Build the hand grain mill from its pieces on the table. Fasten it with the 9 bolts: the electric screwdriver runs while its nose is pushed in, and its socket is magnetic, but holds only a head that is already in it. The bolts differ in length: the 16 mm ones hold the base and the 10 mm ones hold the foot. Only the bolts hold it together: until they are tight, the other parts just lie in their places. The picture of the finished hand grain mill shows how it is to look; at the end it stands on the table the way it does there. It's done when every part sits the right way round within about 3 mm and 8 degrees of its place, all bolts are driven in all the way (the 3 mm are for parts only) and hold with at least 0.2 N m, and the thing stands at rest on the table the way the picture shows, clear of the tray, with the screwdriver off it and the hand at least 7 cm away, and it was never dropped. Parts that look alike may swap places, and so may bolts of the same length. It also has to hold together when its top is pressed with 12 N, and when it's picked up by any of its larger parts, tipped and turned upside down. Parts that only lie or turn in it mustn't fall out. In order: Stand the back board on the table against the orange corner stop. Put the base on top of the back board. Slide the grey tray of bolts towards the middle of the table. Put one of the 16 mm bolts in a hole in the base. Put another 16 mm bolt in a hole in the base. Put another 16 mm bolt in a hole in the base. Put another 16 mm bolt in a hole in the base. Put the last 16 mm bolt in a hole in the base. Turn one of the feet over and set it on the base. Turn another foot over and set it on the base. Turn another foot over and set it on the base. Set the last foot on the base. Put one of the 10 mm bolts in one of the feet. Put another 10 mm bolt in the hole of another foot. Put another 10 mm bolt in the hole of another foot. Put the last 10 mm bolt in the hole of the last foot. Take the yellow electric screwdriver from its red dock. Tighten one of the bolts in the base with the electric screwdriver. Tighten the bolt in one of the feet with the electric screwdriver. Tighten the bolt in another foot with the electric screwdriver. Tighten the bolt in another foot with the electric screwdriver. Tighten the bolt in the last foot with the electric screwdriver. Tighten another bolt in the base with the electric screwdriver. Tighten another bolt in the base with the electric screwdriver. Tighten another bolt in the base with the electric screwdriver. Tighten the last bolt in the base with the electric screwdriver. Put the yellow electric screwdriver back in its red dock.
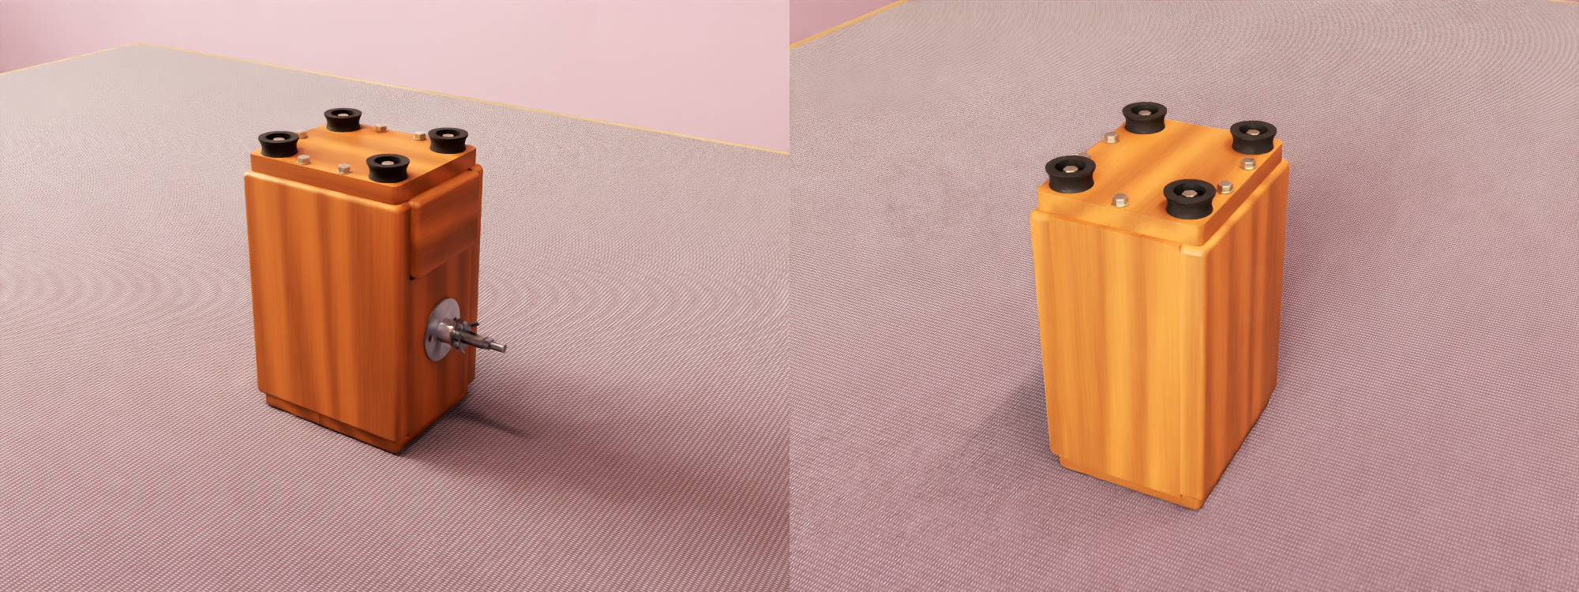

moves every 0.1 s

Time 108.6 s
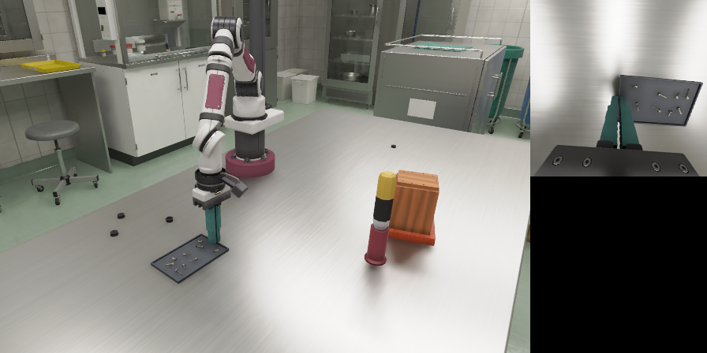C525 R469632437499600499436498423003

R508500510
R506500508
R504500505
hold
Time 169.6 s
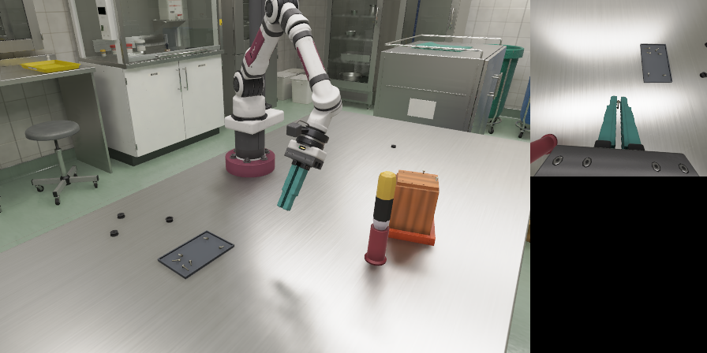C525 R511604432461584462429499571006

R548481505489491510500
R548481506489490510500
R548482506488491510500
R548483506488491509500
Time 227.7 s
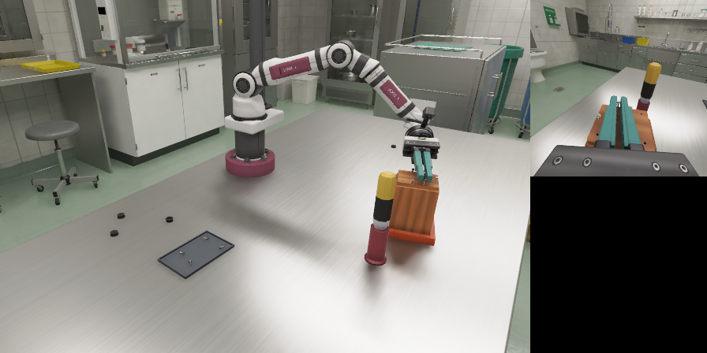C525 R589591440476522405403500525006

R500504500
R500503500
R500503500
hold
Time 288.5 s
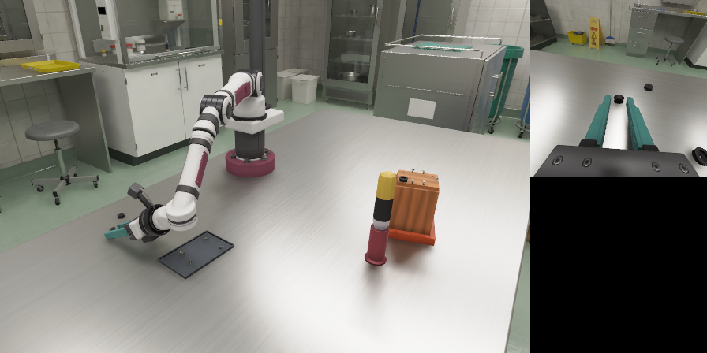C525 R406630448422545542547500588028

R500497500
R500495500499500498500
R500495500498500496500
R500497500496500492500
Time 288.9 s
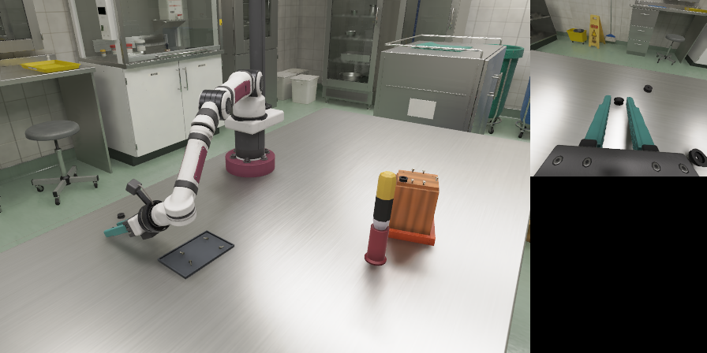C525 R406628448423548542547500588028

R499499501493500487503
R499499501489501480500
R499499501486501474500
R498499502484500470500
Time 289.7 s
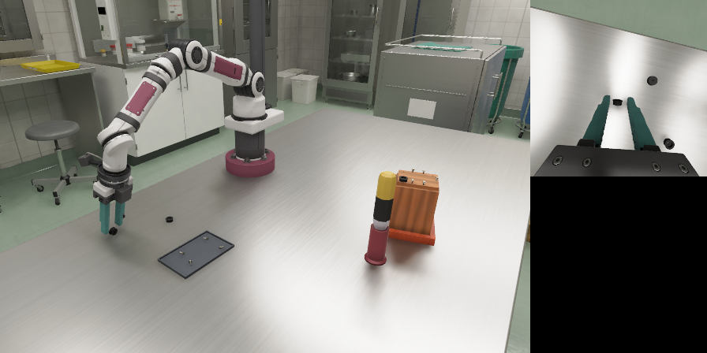C525 R405628449480597512548499588031

R499499499483500469500
R499499499484500471500
R499499498485500474500
R499500499489500481500
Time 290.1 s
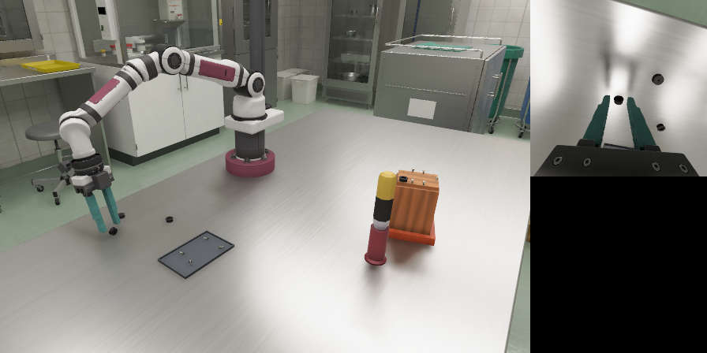C525 R404628449517598491548499588031

R500502500492500488500
R500504501496500493500
R500505501
R501504500
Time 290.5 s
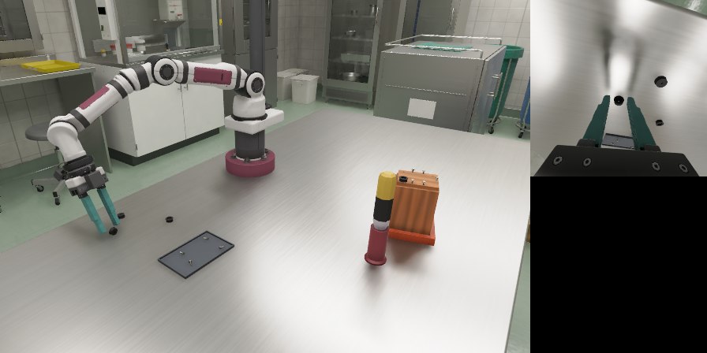C525 R404629449533593482548500588031

R501503500
hold
R500501500
hold
hold
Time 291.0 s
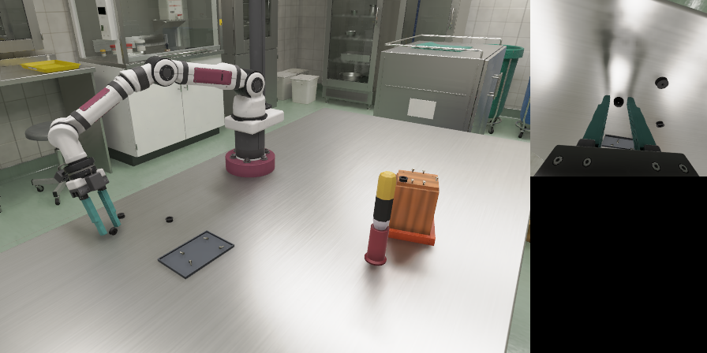C525 R404630449533593482548500588031

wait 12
R501501500
R501503500
R501504500
R500504500
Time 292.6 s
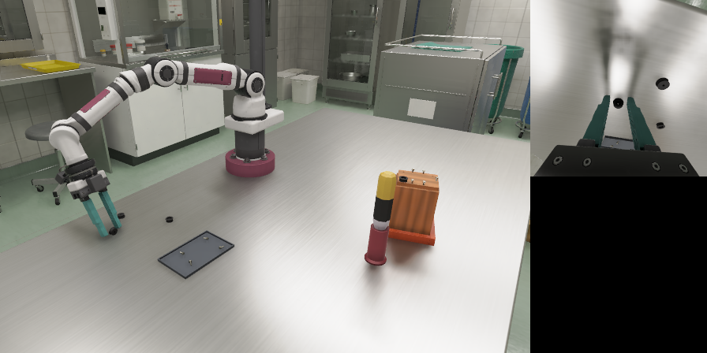C525 R405631449533593482548500588031

R500502500500500500469
hold
hold
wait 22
R500499500
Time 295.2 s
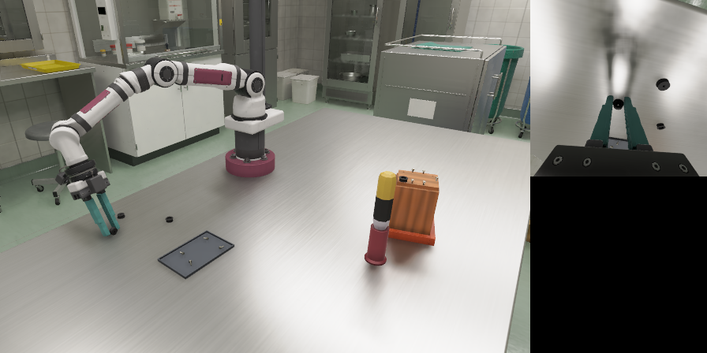C525 R405632449533593482548500588019

R500497500
R501494500
R502491500
R504490500500501500500
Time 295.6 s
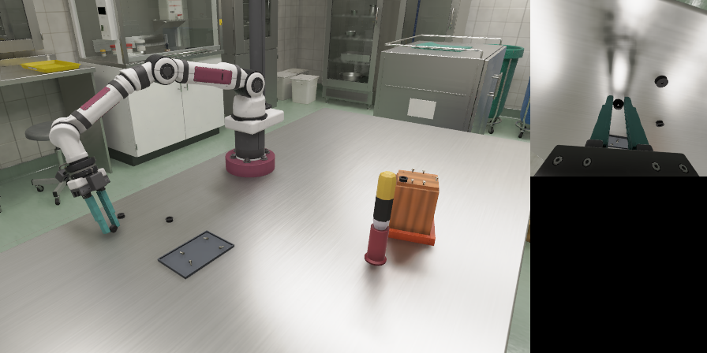C525 R405629449532593482548500588019

R512492500501504502500
R521493501503507504500
R532491503505511506500
R540489504506514507500
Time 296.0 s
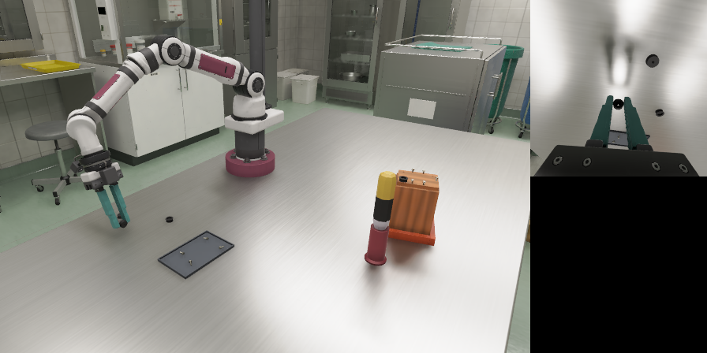C525 R414626449525595482558501582019

R545487505508516508500
R548485506509517508500
R550484507510517508500
R552485507511518507500
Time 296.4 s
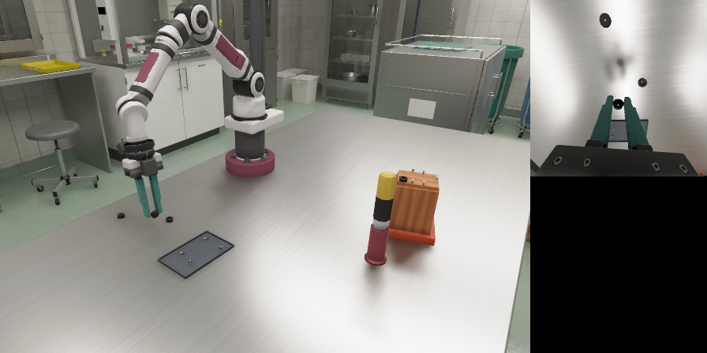C525 R431620451510599487574501567019

R553486507511518506500
R553486509511518505500
R553486509511518504500
R552486508512518504500
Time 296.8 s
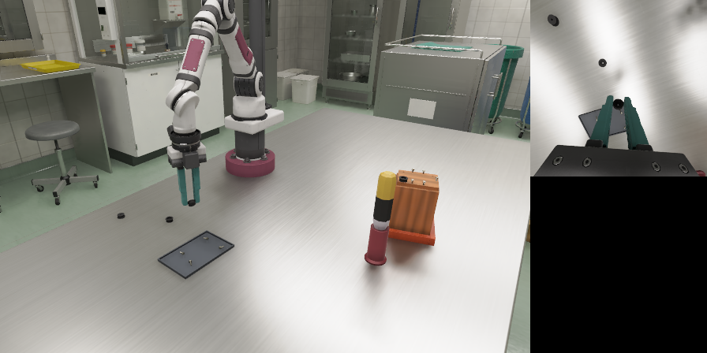C525 R457613455497600503591501542019

R553486507513518503500
R554486506512518502500
R554488506512518501500
R555489506513518501500
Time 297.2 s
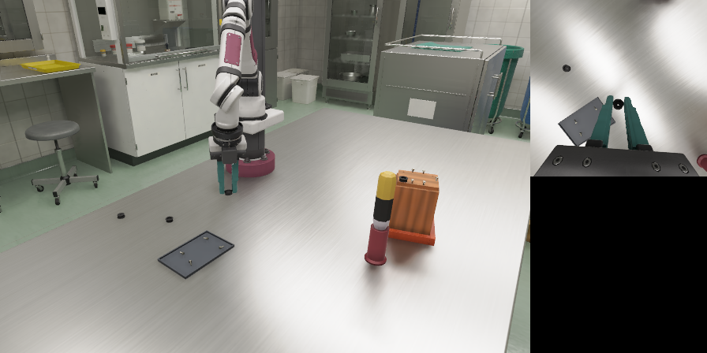C525 R480607458496598521599501516019

R555488506513518500500
R556487505512519499500
R556486505512519498500
R556485505513519497500
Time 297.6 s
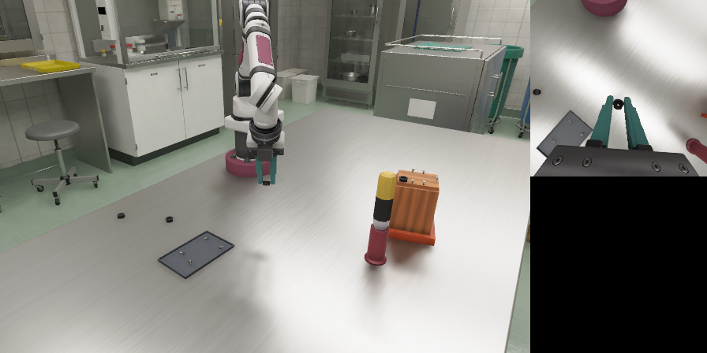C525 R504601460503592539599501489019

R557485504513519496500
R558486503513520495500
R559486503513521494500
R560486502513521493500
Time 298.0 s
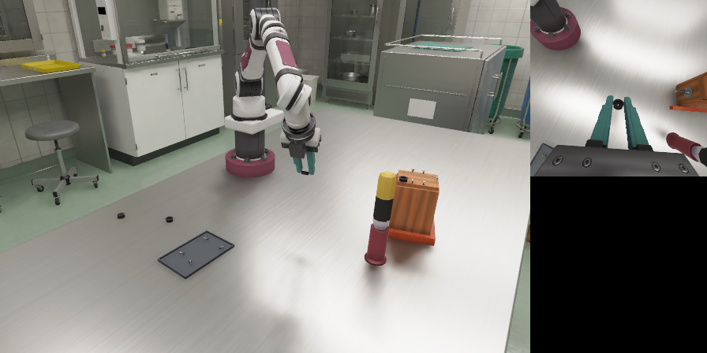C525 R529595461521583552592501462019

R561486500512521492500
R560487498512522491500
R560489497511522490500
R560491496510522489500
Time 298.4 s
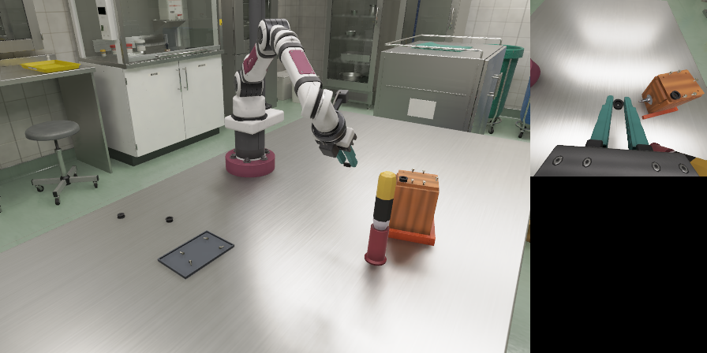C525 R555590461545570555577501436019

R559493496509521488500
R557494497508520489500
R549496498506518490500
R539498499505514492500
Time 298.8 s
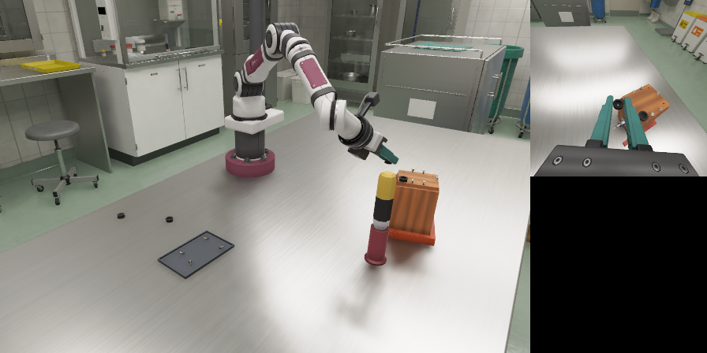C525 R579587460569555547556500417019

R527502499503510494500
R515506499501506496500
R506509499
R502510499
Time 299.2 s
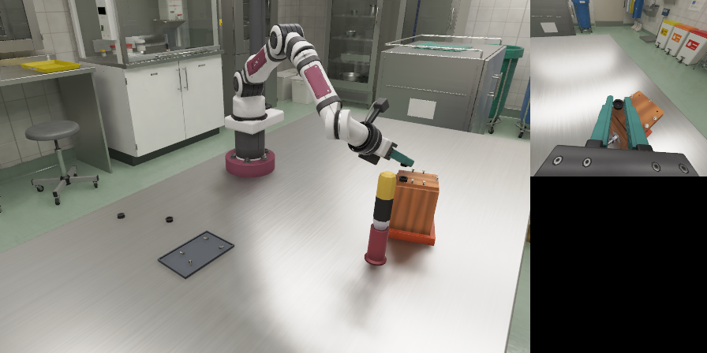C525 R586590460576550541548500412019

R501508500
R500506500
R500503500
hold
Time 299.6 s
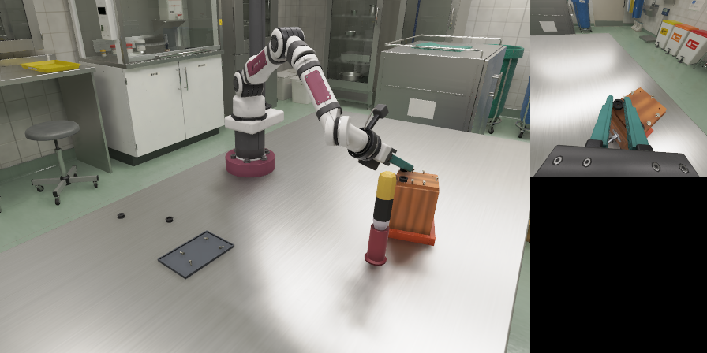C525 R587592460576550541548499412019

hold
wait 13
R500501500
R500502501
R500503501
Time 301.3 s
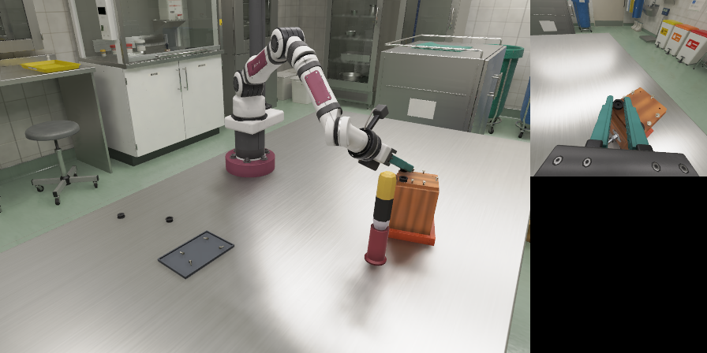C525 R587593460576550541548499412019

R500503501
R500502500
R500501500
R500501500500500500514
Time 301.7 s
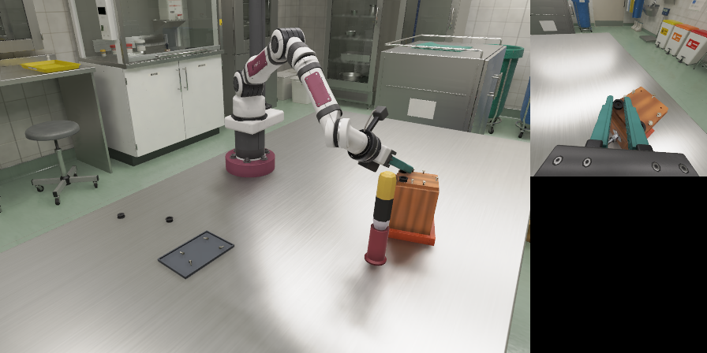C525 R587593460576550541548499412019

R500501500500500500505
hold
R500500500
hold
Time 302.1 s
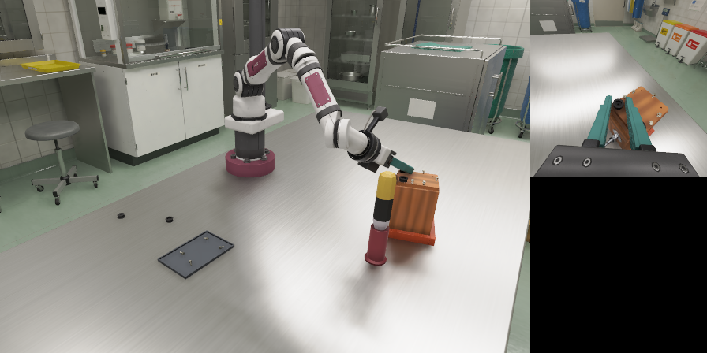C525 R587594460576550541548499412024

hold
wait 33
R499498499
R498495498
R496491498
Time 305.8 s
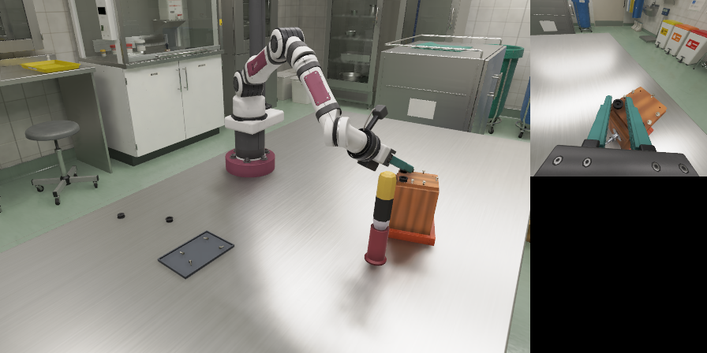C525 R586592459576550541548499412024

R495489498
R491490498500502502500
R485495498499503503500
R475498498497506505500
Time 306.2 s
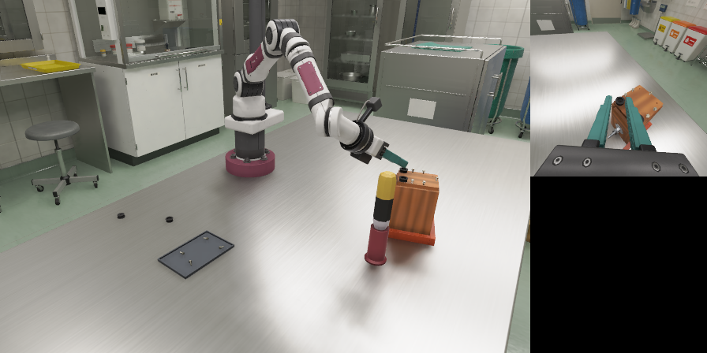C525 R581589458576553538544500410024

R463499499496509508500
R453500501496511511506
R448503503496512513500
R446505504496513514500
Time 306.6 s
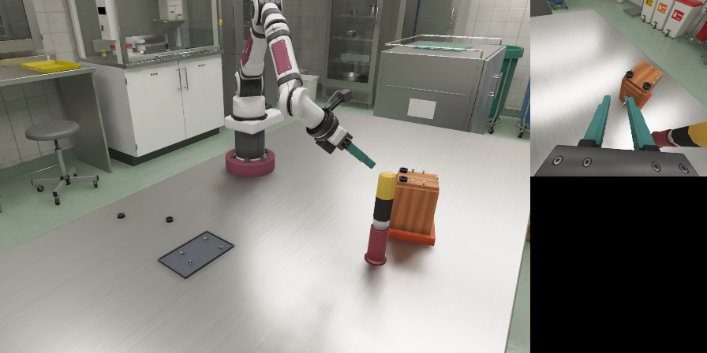C525 R560590459572566520527499404030

R446507505497514515500
R445509505498514516500
R443510504499514517500
R442511504499515517500
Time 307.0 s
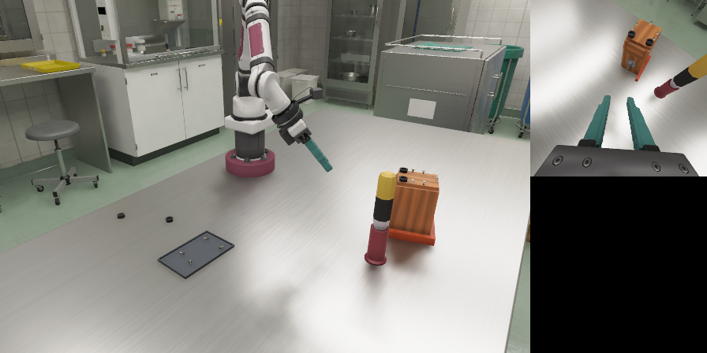C525 R536593461559581503505500400030

R443511503500515517500
R443511503501514517500
R442512502502514516500
R442513502503515516500
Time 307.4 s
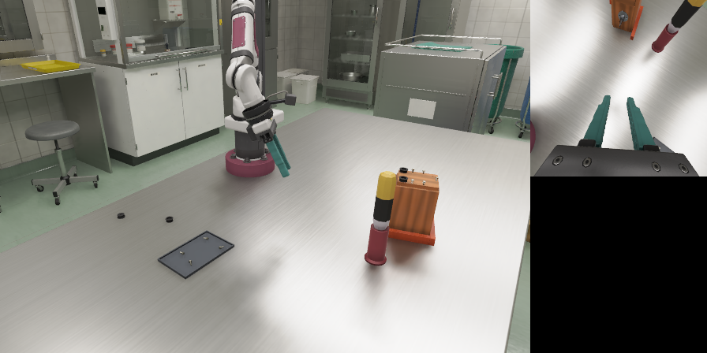C525 R511598462539592493483500401030

R443513502503515516500
R445513502504514516500
R445512502505514516500
R444512502506514515500
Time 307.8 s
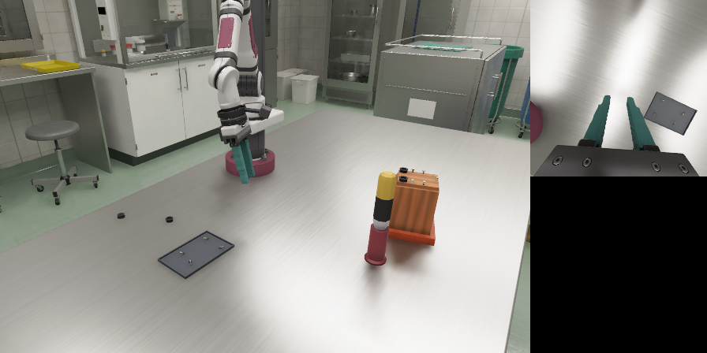C525 R487604463518598493463500407030

R442513503506515515500
R441513504507515515500
R441513503508515515500
R443512502508515514500
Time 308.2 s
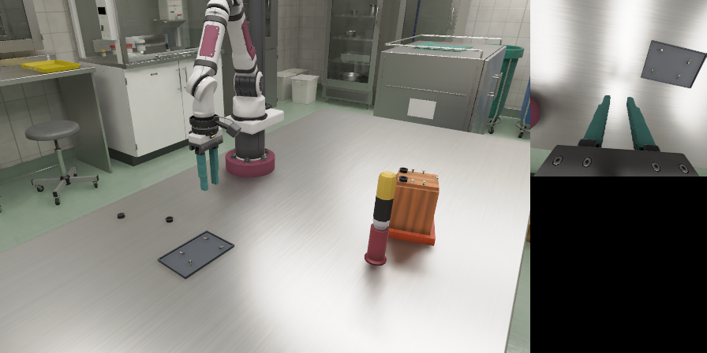C525 R461609465498600503443501418030

R443513501509515514500
R443514500510515514500
R445514500511515513500
R446514500511515513500
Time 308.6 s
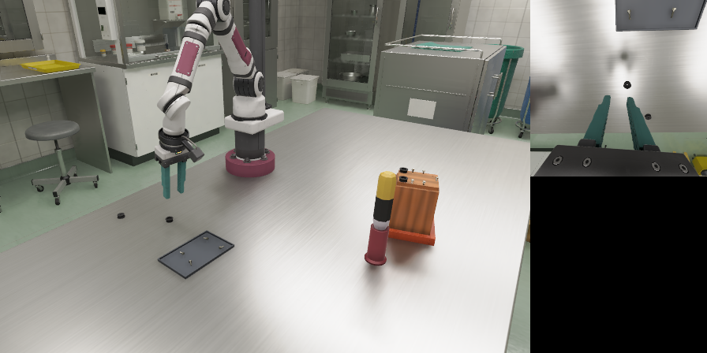C525 R437615465484597520426502433030

R446514500511515512500
R447514501511514511500
R448513502512514510500
R452511503511512509500
